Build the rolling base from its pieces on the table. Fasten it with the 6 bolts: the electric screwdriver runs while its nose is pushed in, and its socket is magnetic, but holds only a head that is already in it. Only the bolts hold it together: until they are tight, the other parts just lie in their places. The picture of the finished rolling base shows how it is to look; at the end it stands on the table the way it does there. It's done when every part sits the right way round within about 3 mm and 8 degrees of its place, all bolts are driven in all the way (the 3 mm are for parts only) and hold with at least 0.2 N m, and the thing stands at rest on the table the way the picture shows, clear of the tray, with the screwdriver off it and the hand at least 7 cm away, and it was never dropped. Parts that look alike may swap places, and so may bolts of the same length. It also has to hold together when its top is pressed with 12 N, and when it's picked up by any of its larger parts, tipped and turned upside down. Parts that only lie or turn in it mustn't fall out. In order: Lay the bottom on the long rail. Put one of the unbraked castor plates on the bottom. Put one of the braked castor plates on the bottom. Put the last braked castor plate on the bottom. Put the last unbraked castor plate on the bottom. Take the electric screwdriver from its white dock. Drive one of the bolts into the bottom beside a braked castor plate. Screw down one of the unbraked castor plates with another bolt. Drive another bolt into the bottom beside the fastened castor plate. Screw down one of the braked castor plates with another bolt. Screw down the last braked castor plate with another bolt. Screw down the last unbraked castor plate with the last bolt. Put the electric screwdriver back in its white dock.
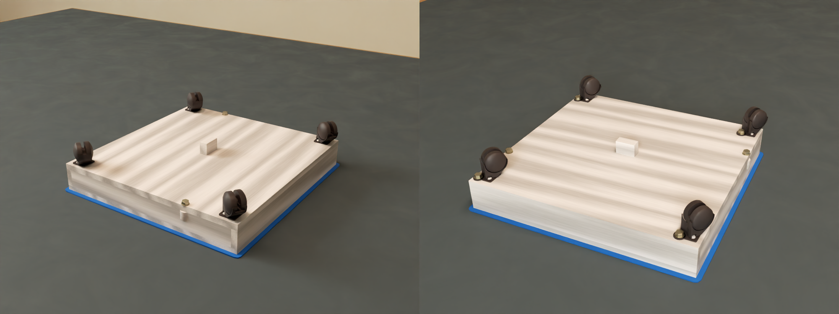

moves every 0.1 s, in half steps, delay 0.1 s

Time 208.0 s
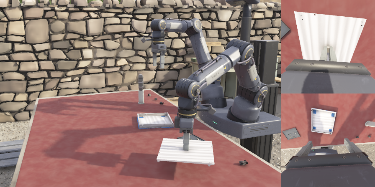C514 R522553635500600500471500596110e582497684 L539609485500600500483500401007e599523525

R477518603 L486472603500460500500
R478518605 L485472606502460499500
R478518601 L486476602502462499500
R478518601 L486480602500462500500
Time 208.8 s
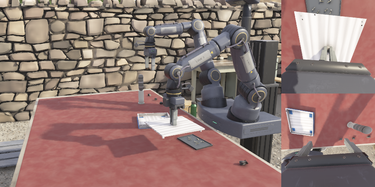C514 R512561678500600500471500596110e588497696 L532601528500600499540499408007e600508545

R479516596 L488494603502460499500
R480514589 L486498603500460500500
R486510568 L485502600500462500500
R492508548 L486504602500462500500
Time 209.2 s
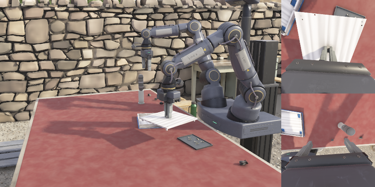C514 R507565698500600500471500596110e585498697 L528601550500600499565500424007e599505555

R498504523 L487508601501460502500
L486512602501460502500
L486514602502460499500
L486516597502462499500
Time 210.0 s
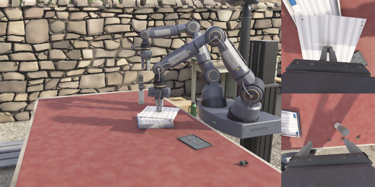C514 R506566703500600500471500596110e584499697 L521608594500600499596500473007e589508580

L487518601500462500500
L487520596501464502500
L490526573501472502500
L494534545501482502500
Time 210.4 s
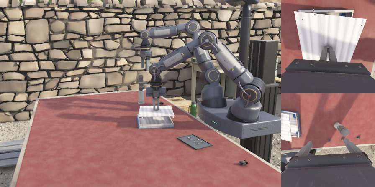C514 R505566703500600500471500596110e583499697 L518612615500600499600500500007e584514595

L500538518
L502536504
L502522499502500499500
hold
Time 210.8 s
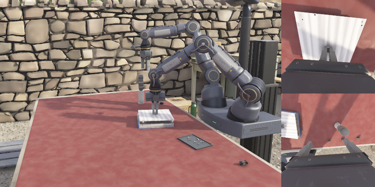C514 R505566702500600500471500596110e583499697 L517620619500600499600500505007e581518600

hold
hold
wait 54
L499498498
L496500495499498503500
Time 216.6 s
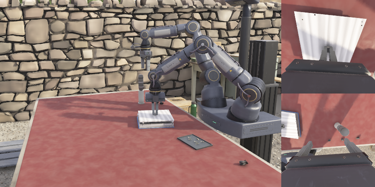C514 R505566702500600500471500596110e583499697 L517621619500600500600500505007e581519600

L496500495
hold
hold
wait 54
L502500499502500499500
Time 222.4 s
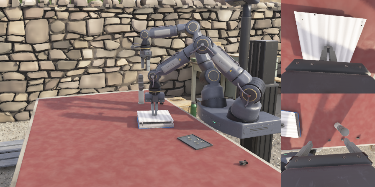C514 R505566702500600500471500596110e583499697 L516621619499600499600501506007e580519601

L502502499
L502504499
L503504501
L504504500
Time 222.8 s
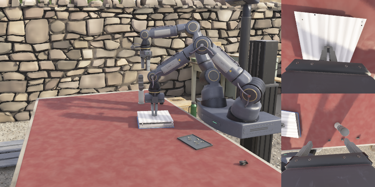C514 R505566702500600500471500596110e583499697 L516622619499600500600501506007e580520600

L505502497
L504502500
L501500502
hold
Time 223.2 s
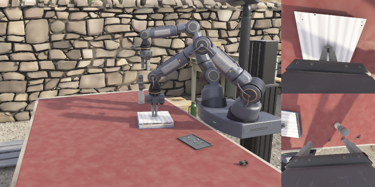C514 R505566702500600500471500596110e583499697 L516623619500600500600500506007e580520600

L500500500
L501500497
L501498497500500500500
L503498496
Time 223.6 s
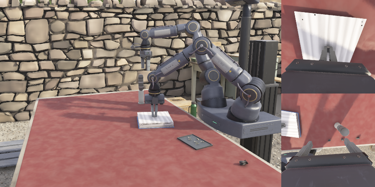C514 R505566703500600500471500596110e583499697 L516623619500600500600500506007e579520601

L505500497
hold
L503500501
L501502502
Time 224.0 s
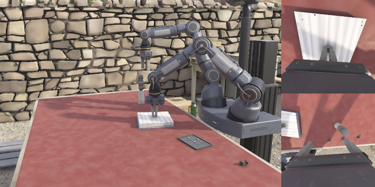C514 R505566702500600500471500596110e583499697 L516624619500600500600500506007e579520600

L499502503
L500502500
L502502499
L503502496
hold
L503504496
hold
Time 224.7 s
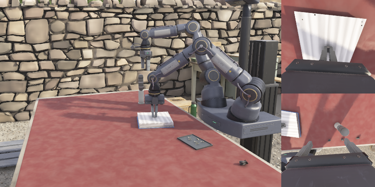C514 R506566703500600500471500596110e583499697 L516624619500600500600500506007e579521601

hold
hold
Le500504509
hold
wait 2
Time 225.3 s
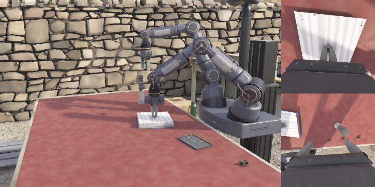C514 R506566702500600500471500596110e583499697 L516624619500600500600500506007e579521602

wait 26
L503504496500500500515
L503504496500500500513
hold
hold
L504496498
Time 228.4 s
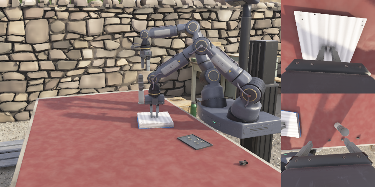C514 R505566702500600500471500596110e583499697 L516624619500600500600500506022e579521602

L504482498
L502466499500500500506
L502462499
L502470499
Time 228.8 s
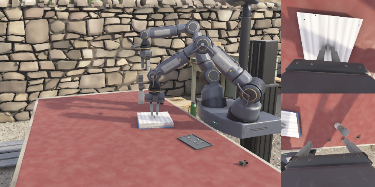C514 R505566702500600500471500596110e583499697 L516620619500600500600500506020e581519601

L502484499
hold
hold
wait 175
R504492498 L504492498
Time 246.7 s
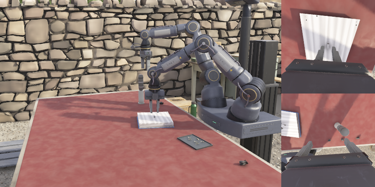C514 R505566702500600500471500596110e583499697 L516617619500600500600500506026e582518601

R504480498e500482500 L504480498e500482500
R504466498e497464499 L502466499e498466501
R502454499e497452499 L502454499e496454502
R502446499e497446499 L502446499e498448501
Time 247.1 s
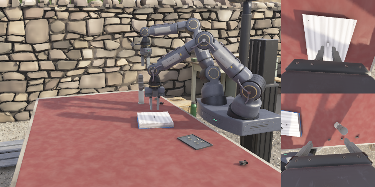C514 R506561702500600500471500596110e584495697 L516612619500600500600500506026e582514601

R502436499e497436499 L502438499e498438501
R503434496e498428501 L502434499e496432502
R503432496e497422504 L501432497e495426503
R502436499e496418506 L501438497e490426502
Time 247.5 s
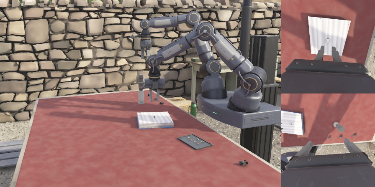C514 R506548702500600500471500596110e584485697 L516598619500600500600500506026e583503600

R502444499e494418507 L502446499e486428504
R502458499e493426508 L502458499e485438507
R501470497e493436510 L502470499e485448507
Re495454509 L502486499e485466507
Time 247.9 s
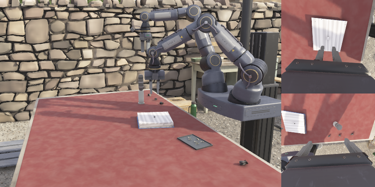C514 R506537702500600500471500596110e584475696 L516588619500600500600500506026e583492600

R504496498
hold
hold
hold
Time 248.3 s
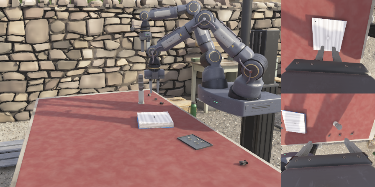C514 R505536702500600500471500596110e583469697 L516587619500600500600500506026e582488601

hold
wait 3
B500499500
B501492500
B503478500
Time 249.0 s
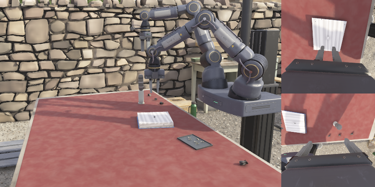C514 R505536703500600500471500596110e584469697 L516587619500600500600500506026e582488601

R500500504 B506463500
B508452500
B508446500
B508445500
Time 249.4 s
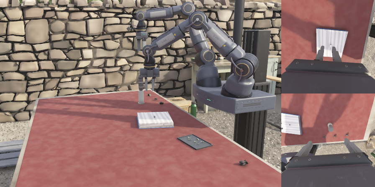C514 R498536718500600500471500596110e577469710 L509587634500600500600500506026e576488614

B508449500
B507457500
B504469500
B502483500
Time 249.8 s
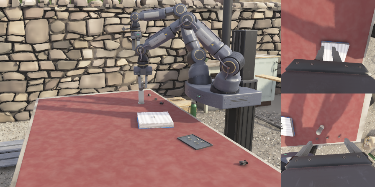C514 R489536737500600500471500596110e568469730 L500587653500600500600500506026e566488633

hold
hold
hold
hold
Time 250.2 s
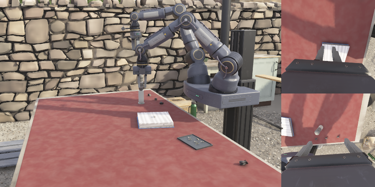C514 R488536738500600500471500596110e566469734 L499587654500600500600500506026e565488637

hold
hold
hold
hold
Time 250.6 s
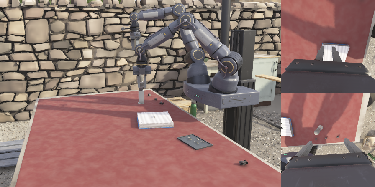C514 R488536739500600500471500596110e566469734 L499587655500600500600500506026e564488637

hold
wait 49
R508510498497506499495 L510500489500504500500
R516532501491516495500 L523504469500512500500
R526556503484526490486 L539510447500522500500
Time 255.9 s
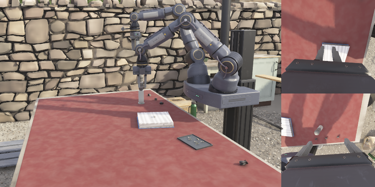C514 R488537739501600499473501596110e566469734 L499587654500600500600500505026e565488637

R535578504478536486500 L552514427500530500500
R542588505476542482477 L559516418500532500500
R545594508476544478500 L563516413500534500500
R546596509476546476490 L567516411500536500500
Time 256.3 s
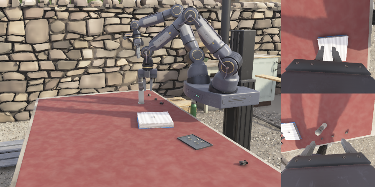C514 R495553740509598484498516599086e563471736 L509590641500600500599500485026e569481627

R544592508477544475500 L566516414500536500500
R546594509479544470490 L567516411500536500500
R544592508481540469500 L563516413500536500500
R542592509482540466491 L561516414500536500500
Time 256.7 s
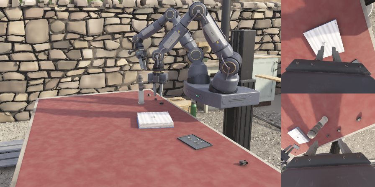C514 R504574742519591463535529589066e553477739 L523594622500600500591500459026e575476613

R544592508481538465500 L563516413499536498500
R544594510482538462490 L565516412499536498500
R543590511486536460500 L566516414498536501500
R544590508488534459491 L565518412498536501500
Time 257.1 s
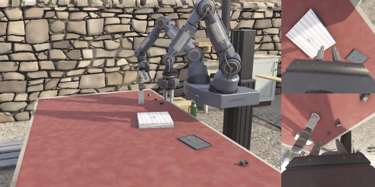C514 R513594745529578444566526570047e539491746 L537598604500600501576500436026e580474599

R541590507487532458500 L566518410500536500500
R537586505489528461494 L565518408500536500500
R535576499492520468500 L562516411500534500500
R530564493494514478500 L562516411499534498500
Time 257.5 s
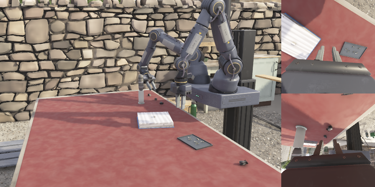C514 R521614746536562430586508550032e528512754 L550602585500600501556501417026e588474586

R518548487498506490500 L561516414499534498500
R509530487 L550514428498530501500
L541510446498522501500
L525504468500514500500
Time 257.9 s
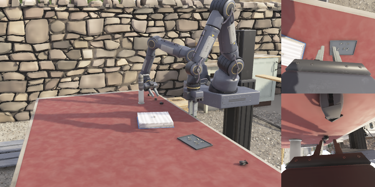C514 R526625744538556426589499545032e525524757 L563605567500600501535501406026e596476575

R500498500 L511502486
hold
hold
hold
